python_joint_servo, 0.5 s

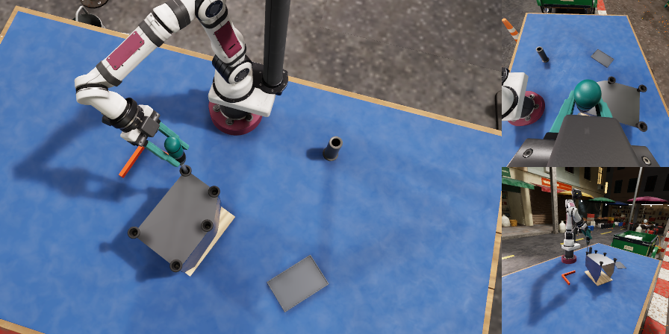R joints 36 4 105 -2 112 -160, 286 -37 339, 10 64 -77, 99 -15 0, 34. Camera 560 228 1307, -29 -10 -95, -29 96 -1
arm.servo_j([0.633, 0.068, 1.832, -0.029, 1.960, -2.790])
arm.gripper.move(0.034)

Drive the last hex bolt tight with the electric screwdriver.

arm.servo_j([0.641, 0.086, 1.816, -0.039, 1.973, -2.800])
arm.gripper.move(0.024)
